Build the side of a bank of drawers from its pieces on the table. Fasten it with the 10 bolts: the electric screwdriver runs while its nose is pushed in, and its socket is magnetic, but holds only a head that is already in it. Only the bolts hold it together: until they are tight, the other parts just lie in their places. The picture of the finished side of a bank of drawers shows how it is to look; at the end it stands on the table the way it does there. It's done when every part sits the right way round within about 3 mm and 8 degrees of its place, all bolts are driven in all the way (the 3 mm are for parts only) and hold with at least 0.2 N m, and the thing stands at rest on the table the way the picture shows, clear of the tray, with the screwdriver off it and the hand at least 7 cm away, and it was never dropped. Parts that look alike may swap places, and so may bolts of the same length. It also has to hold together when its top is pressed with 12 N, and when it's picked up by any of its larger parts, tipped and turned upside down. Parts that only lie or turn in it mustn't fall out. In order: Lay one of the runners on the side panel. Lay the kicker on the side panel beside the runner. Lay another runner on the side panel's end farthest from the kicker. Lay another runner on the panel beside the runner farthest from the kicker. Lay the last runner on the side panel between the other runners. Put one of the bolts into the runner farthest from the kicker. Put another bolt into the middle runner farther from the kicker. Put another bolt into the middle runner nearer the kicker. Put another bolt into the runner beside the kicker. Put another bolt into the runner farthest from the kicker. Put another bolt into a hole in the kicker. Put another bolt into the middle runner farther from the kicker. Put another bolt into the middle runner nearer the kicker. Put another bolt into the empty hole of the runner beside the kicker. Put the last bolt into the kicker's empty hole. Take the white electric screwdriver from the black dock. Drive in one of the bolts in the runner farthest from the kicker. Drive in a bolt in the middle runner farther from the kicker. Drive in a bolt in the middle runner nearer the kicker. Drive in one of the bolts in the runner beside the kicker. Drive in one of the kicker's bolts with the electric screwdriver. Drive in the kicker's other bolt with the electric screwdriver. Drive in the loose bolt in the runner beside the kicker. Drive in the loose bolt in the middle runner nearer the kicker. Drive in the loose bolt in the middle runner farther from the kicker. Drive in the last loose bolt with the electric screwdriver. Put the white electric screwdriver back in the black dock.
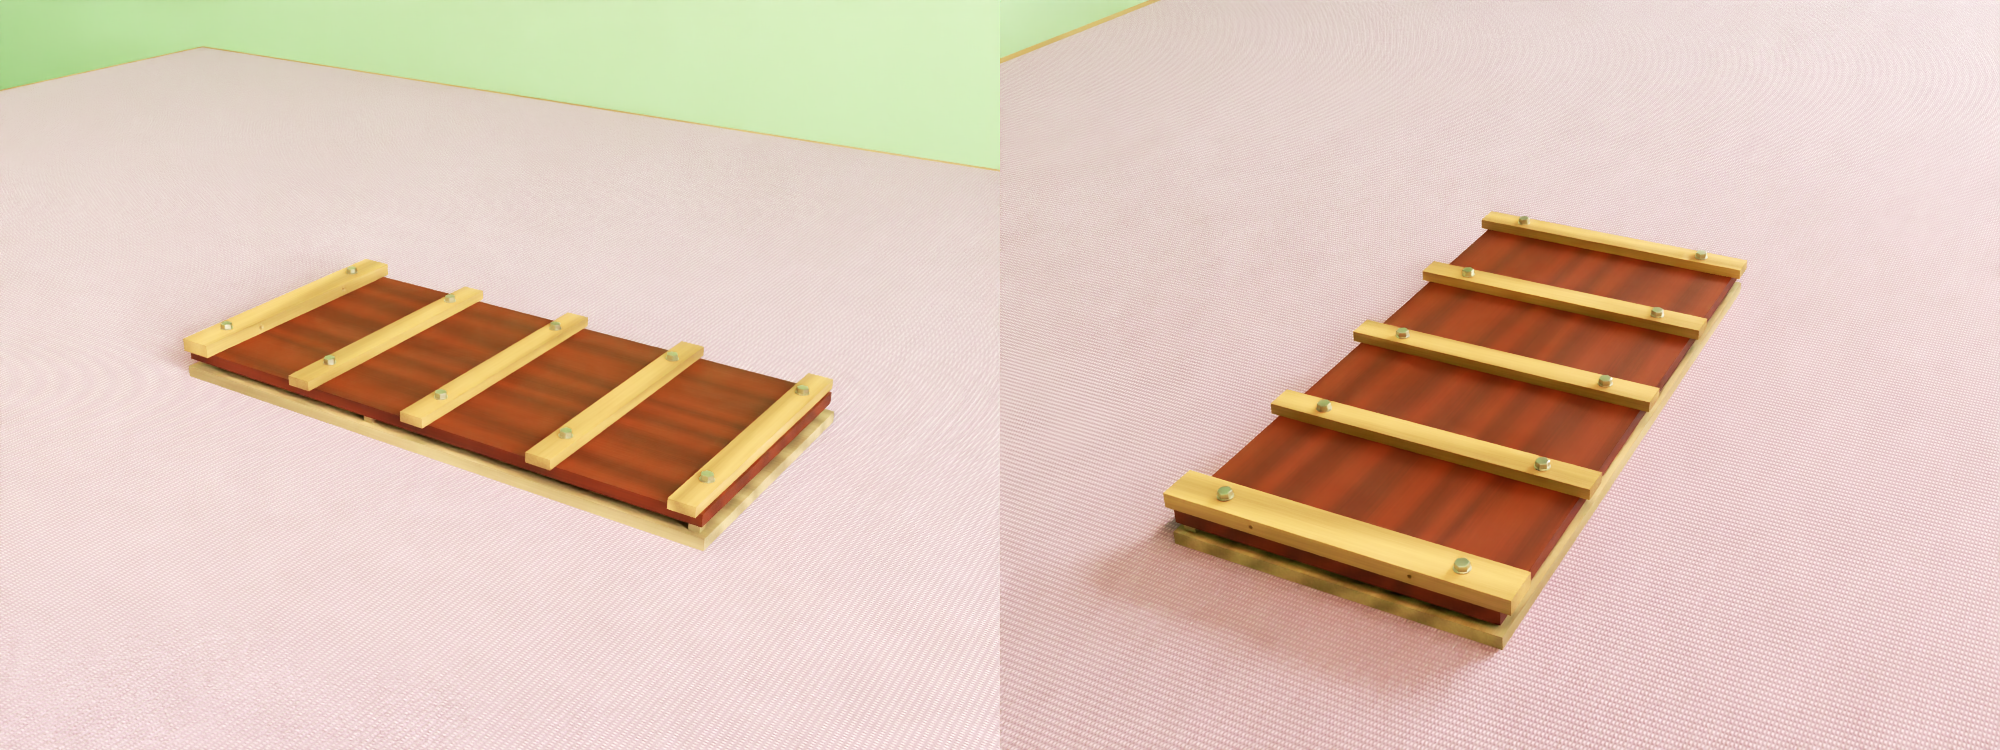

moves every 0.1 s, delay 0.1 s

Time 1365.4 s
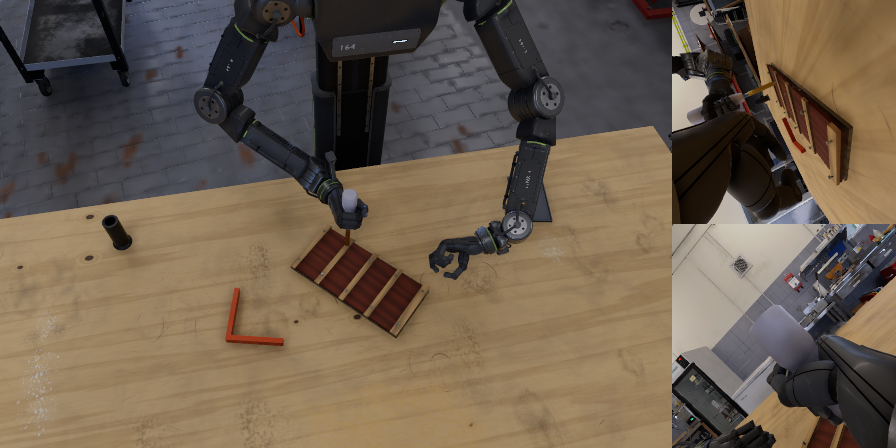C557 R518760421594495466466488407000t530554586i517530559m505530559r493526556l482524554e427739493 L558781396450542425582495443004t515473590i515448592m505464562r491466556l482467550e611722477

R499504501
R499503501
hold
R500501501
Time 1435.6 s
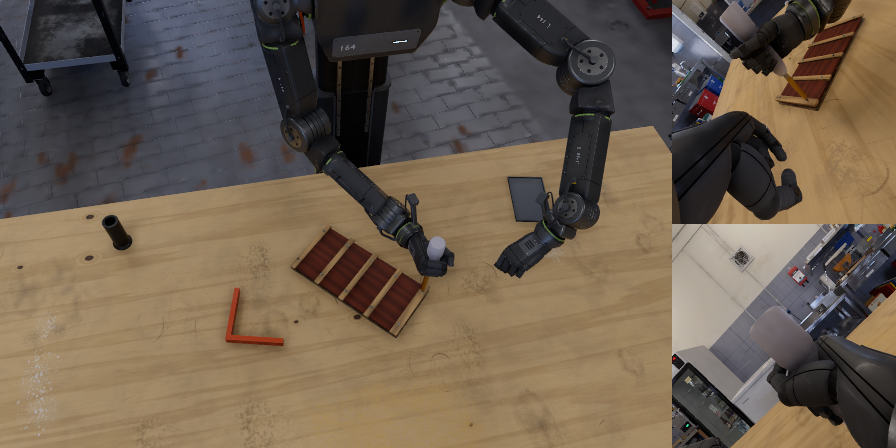C557 R562757389593495464464488408000t530555586i516530559m504529559r493525556l482525554e479744476 L596773397500600501590500544004t515473590i515448592m505464562r491466556l482467550e624692469

R499502501
R499502500
Re498499493
R499500501
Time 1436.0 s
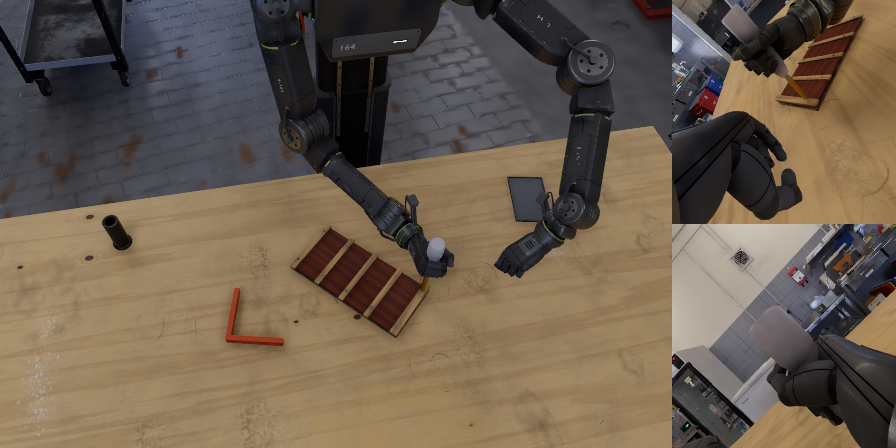C557 R562758389593495464464488408000t530555586i516530559m505529559r493525556l482525554e479744474 L596773397500600501590500544004t515473590i515448592m505464562r491466556l482467550e624692469

hold
Rm500509488
hold
hold
Rt499507496
Rm499509488
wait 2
Ri502508487
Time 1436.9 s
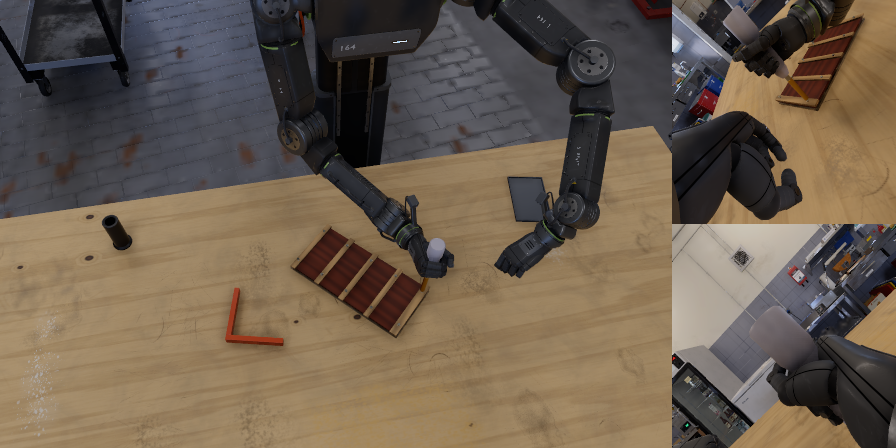C557 R562759389593495464464488408000t530555586i517530559m505529559r493525556l482525554e478744473 L596773397500600501590500544004t515473590i515448592m505464562r491466556l482467550e624692469

hold
Rt498507495
hold
hold
Rm500509488
hold
hold
hold
hold
hold
Rm501509488
hold
hold
hold
Rt498506496
Rm500509488
hold
hold
Rm499509488
hold
hold
Ri501509487
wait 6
Rm500509488
hold
hold
hold
hold
hold
Rm501509488
hold
hold
hold
Rr498511487
Rl499508485
Rm500509488
R498501501
R498502501
R499502501
R499503501m499509488
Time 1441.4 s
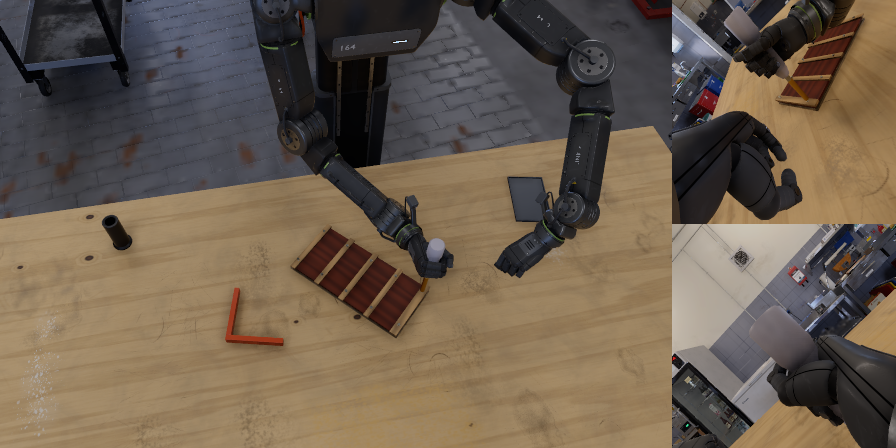C557 R562759389593495464464488408000t530555585i516530559m505529559r492525556l482524554e478744473 L596773397500600501590500544004t515473590i515448592m505464562r491466556l482467550e624692469

Rl500509485
hold
R498503500
Rr499511487
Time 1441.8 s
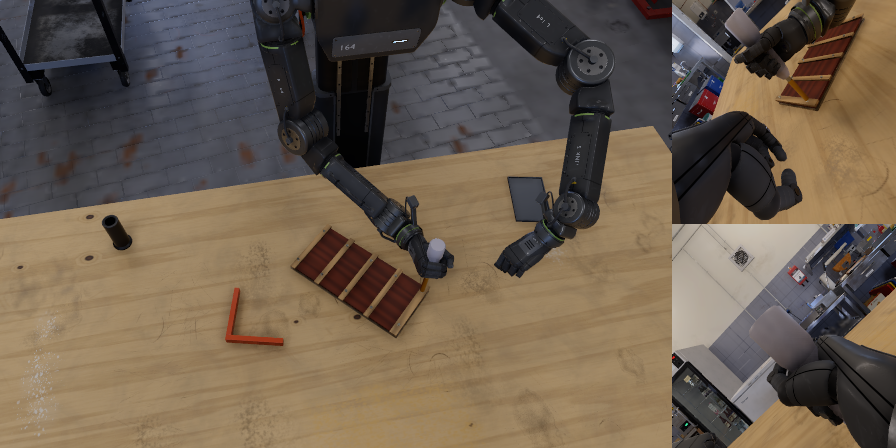C557 R562760389593495464464488408000t530555585i516530559m504529559r492525556l482524554e478744472 L596773397500600501590500544004t515473590i515448592m505464562r491466556l482467550e624692469

R498502500l500509484
R498502500
hold
R497503500
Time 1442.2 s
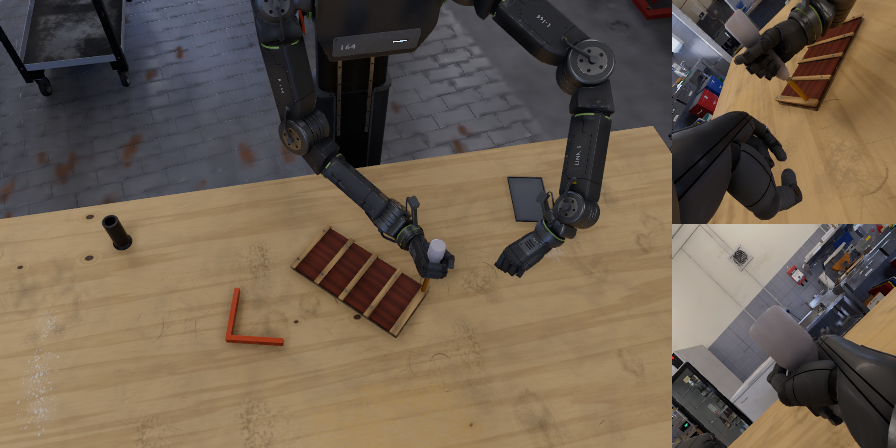C557 R563760389593495464463488408000t530555585i516530559m504529559r492525556l482525554e478743472 L596773397500600501590500544004t515473590i515448592m505464562r491466556l482467550e624692469

Ri502508487
R498503501m500509488
hold
R498503501
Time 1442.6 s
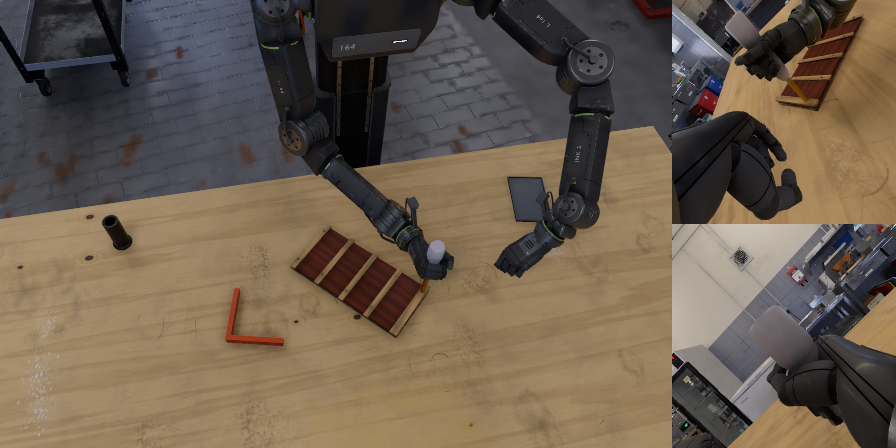C557 R562760389593495464464488408000t530555585i517530559m504529559r492525556l482524554e478743472 L596773397500600501590500544004t515473590i515448592m505464562r491466556l482467550e624692469

hold
R498503501
hold
R498503502
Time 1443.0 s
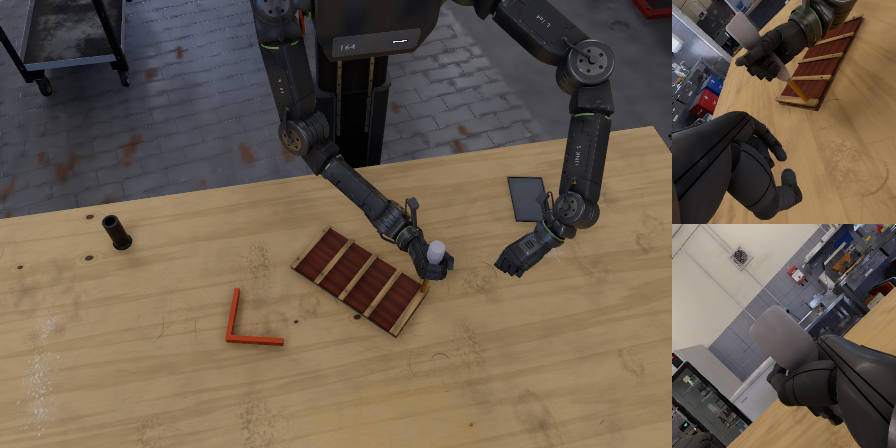C557 R562761389593495464464488408000t530555585i517530559m504529559r492525556l482524554e478743472 L596773397500600501590500544004t515473590i515448592m505464562r491466556l482467550e624692469

hold
R498503502
R498503501
R498503501
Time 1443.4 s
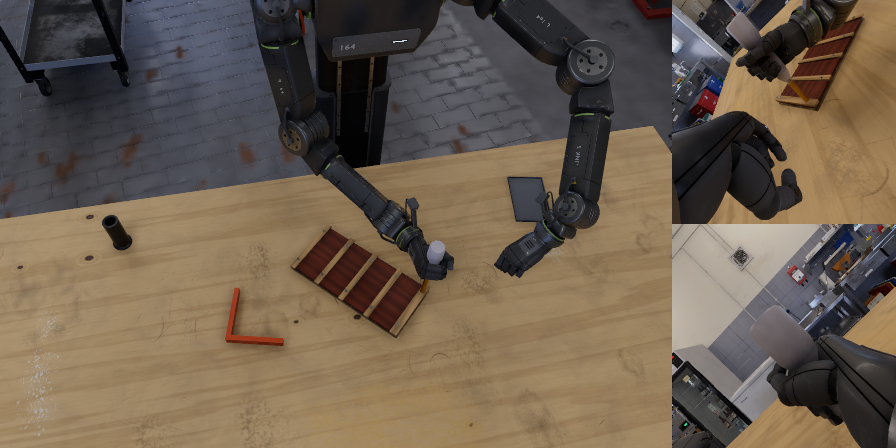C557 R562761389593495464464488408000t530555585i517530559m504529559r492525556l482524554e478743471 L596773397500600501590500544004t515473590i515448592m505464562r491466556l482467550e624692469

hold
R498503501t499506496
Rl499509485
R498503502m500509488
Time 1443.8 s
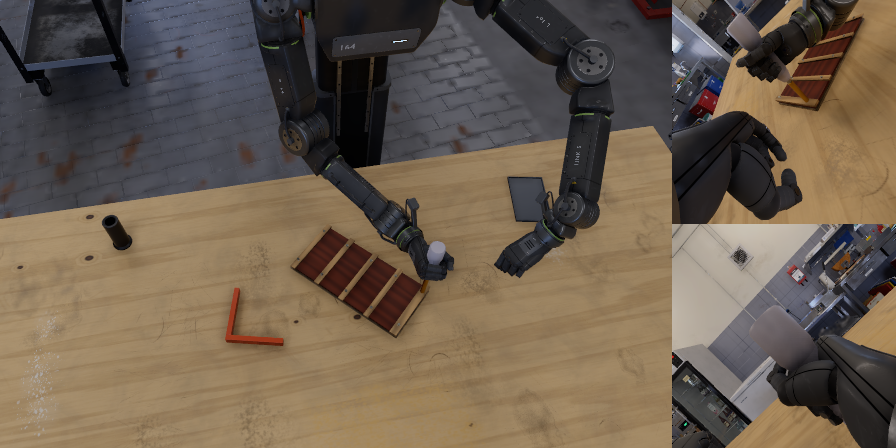C557 R563761389593495464464488408000t530555585i517530559m505529559r492525556l482524554e479743471 L596772397500600501590500544004t515473590i515448592m505464562r491466556l482467550e624692469

Rr499511488
R498503502i501509487
hold
R497503501
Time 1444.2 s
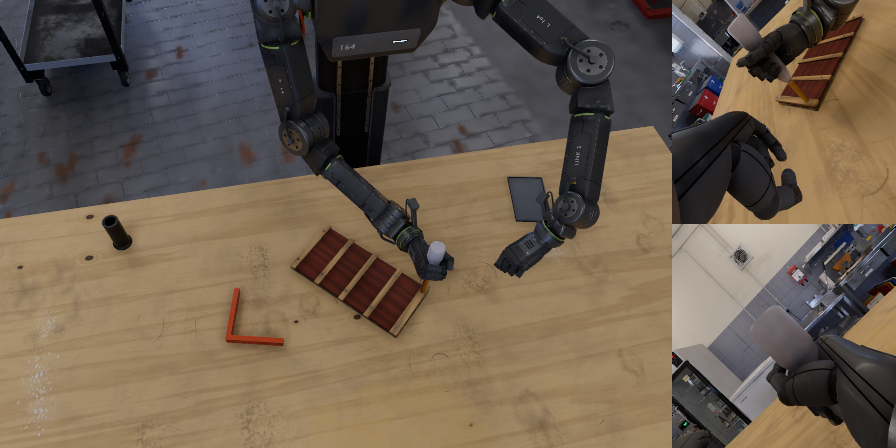C557 R563761389593496464464488408000t531555585i517530559m505529559r493526556l482524554e479743471 L596773397500600501590500544004t515473590i515448592m505464562r491466556l482467550e624692469

hold
R498503501r499511487
hold
R498503501
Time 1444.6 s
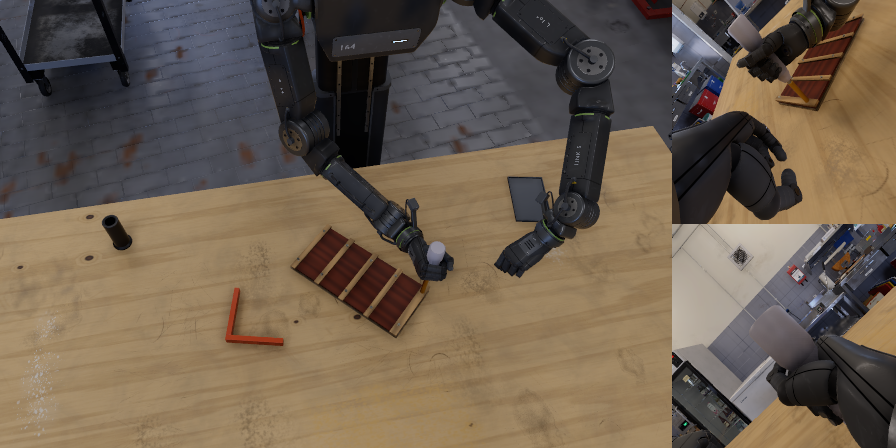C557 R563761389593495464464488408000t531555585i517530559m505529559r493526556l482524554e479743471 L596772397500600501590500544004t515473590i515448592m505464562r491466556l482467550e624692469

Rl500509485
Rt498506496
R497503502
hold
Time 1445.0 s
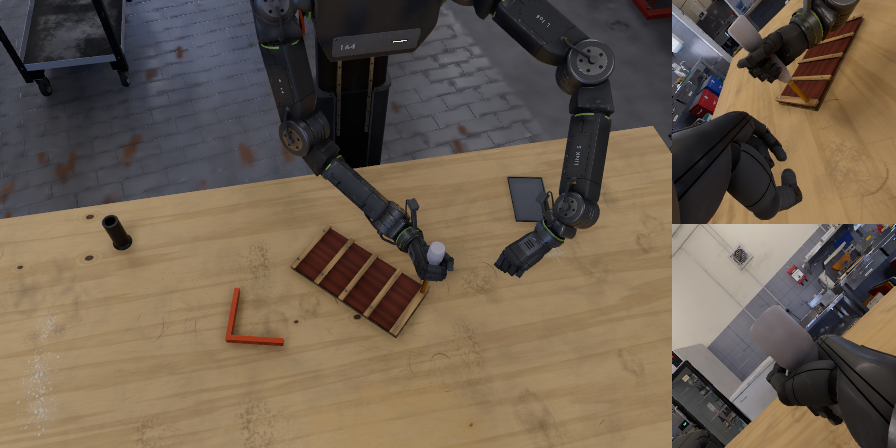C557 R563762389593496464464488408000t530555585i517530559m505529559r493526556l482525554e479743471 L596772397500600501590500544004t515473590i515448592m505464562r491466556l482467550e624692469

hold
R498503501t498506497
hold
R498503501
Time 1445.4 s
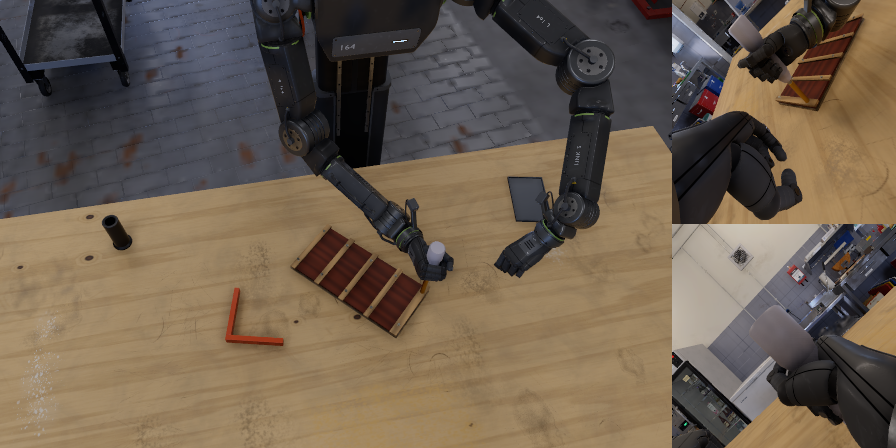C557 R563762389593495464464488408000t530555585i517530559m505529559r493526556l482525554e479743471 L596772397500600501590500544004t515473590i515448592m505464562r491466556l482467550e624692469

hold
R498504501r498511487
hold
hold
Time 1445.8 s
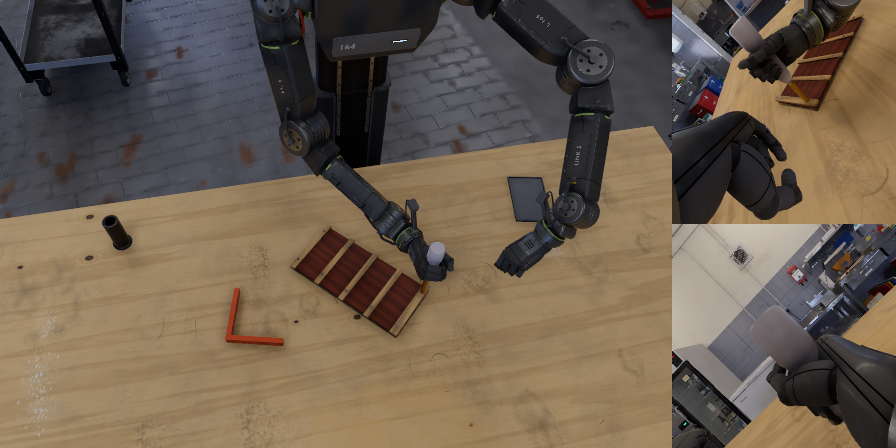C557 R563762389593496464464488408000t530555586i517530559m505529559r492526556l482525554e479743471 L596772397500600501590500544004t515473590i515448592m505464562r491466556l482467550e624692469

R497502501
hold
R497503501
hold
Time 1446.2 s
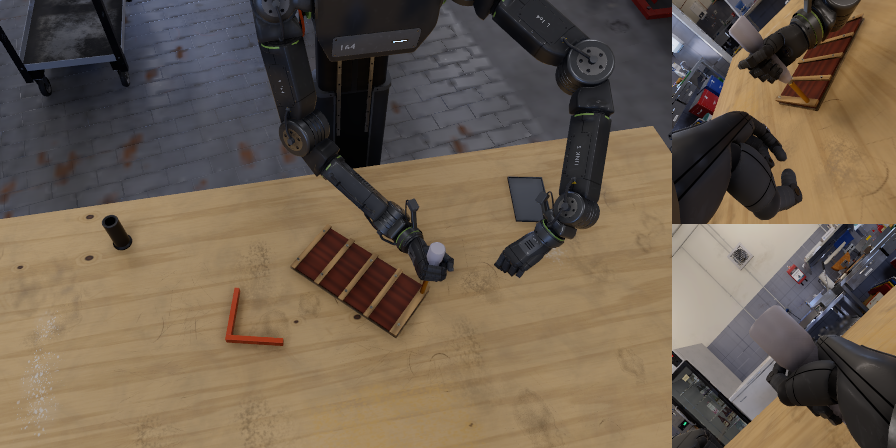C557 R563762389593496464464488408000t530555586i517530559m505529559r492525556l482525554e479743471 L596773397500600501590500544004t515473590i515448592m505464562r491466556l482467550e624692469

Rl499508485
hold
hold
hold
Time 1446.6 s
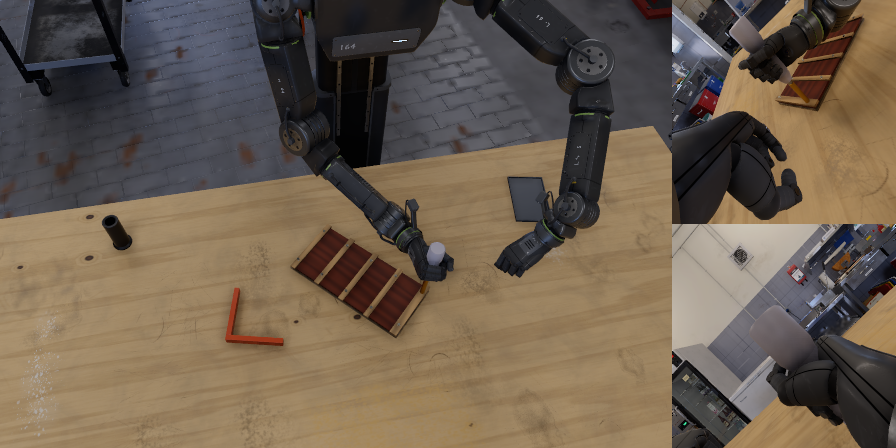C557 R563762389593496464464488408000t530555586i517530559m505529559r492525556l482524554e479743471 L596772397500600501590500544004t515473590i515448592m505464562r491466556l482467550e624692469

hold
Rt498507495
hold
Re513502512
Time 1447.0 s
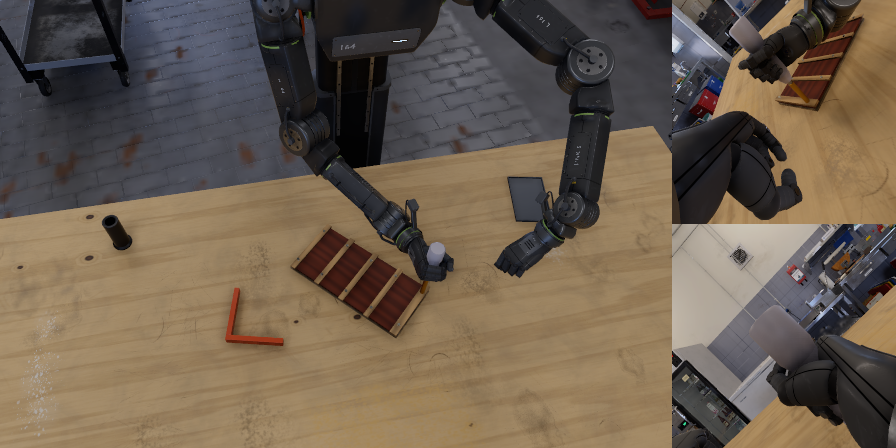C557 R563762389593496464464488408000t530555586i517530559m505529559r492525556l482524554e479743471 L596772397500600501590500544004t515473590i515448592m505464562r491466556l482467550e624692469

hold
Rr499511487l500509484
R498502502t498506496
hold
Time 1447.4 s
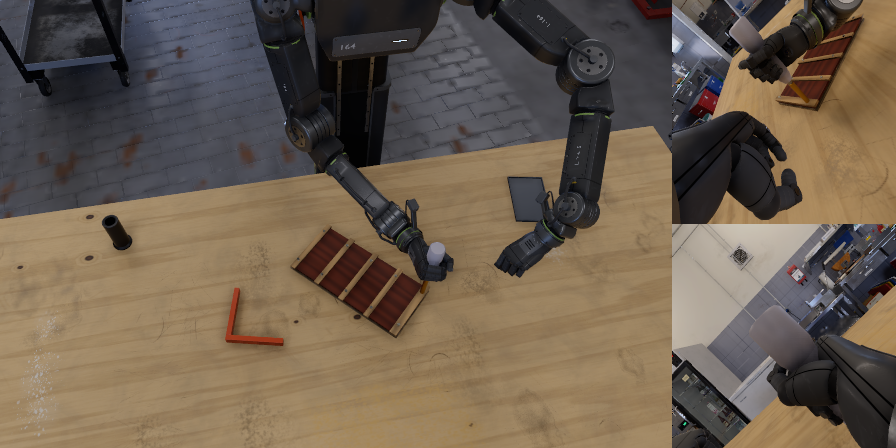C557 R563762389593496464464488408000t530555585i517530559m505529559r492525556l482524554e482743475 L596772397500600501590500544004t515473590i515448592m505464562r491466556l482467550e624692469

R497500500500500498500
R495498498501500497500e495499494
R491497496504500495500
R487498493506500492500t498506497e488499489
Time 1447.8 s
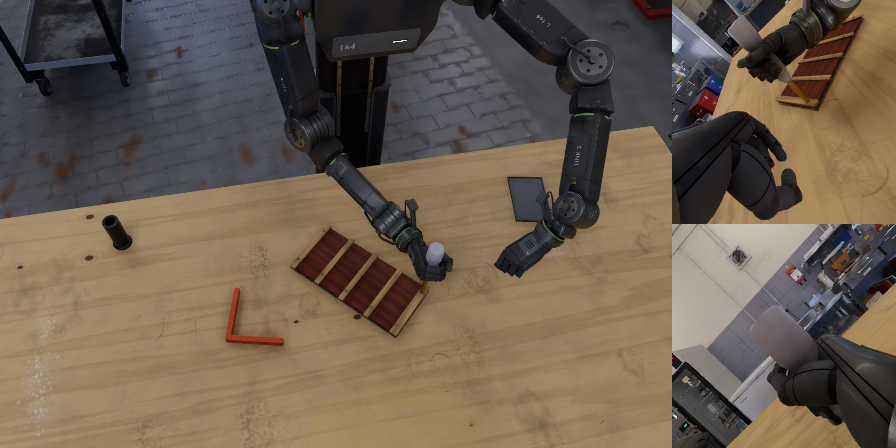C557 R562761388593494464463490408000t530555585i517530559m505529559r493525556l482524554e482744475 L596772397500600501590500544004t515473590i515448592m505464562r491466556l482467550e624692469

R483499489509500488500
R480501485512500485500e485496482
R478502483513500484500
R478504484513500484500
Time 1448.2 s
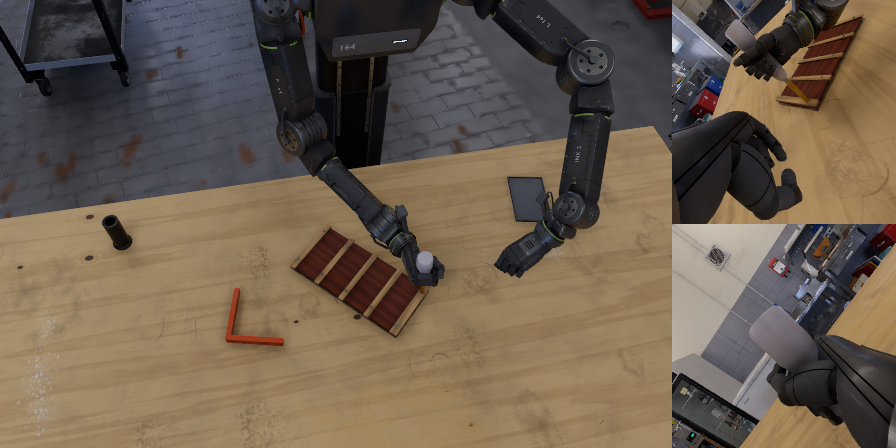C557 R557760383591485462463506407000t530555586i517530559m505529559r493525556l482524554e477743471 L596772397500600501590500544004t515473590i515448592m505464562r491466556l482467550e624692469

R480503486511500486500
R484502489509500489500
R487498491506500493500
R490493494502500497500
